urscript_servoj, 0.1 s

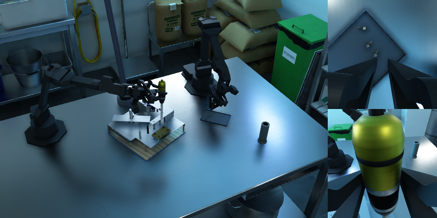R joints 47 22 69 63 46 108, 382 62 304, 0 94 -35, 100 0 1, 34. L joints 9 -2 130 16 61 87, 311 381 50, -16 -21 -96, -99 8 15, 13. Camera 1635 -504 1308, -71 32 -63, 42 91 -1
servoj([0.8162, 0.3883, 1.2117, 1.0991, 0.8021, 1.8830]) # right
rq_move(123) # right
servoj([0.1584, -0.0335, 2.2634, 0.2744, 1.0561, 1.5163]) # left
rq_move(206) # left

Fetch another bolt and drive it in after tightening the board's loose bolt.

servoj([0.7339, 0.3894, 1.2437, 1.1591, 0.8322, 1.7980]) # right
rq_move(142) # right
servoj([0.1302, -0.0152, 2.2535, 0.1196, 0.9639, 1.6054]) # left
rq_move(207) # left
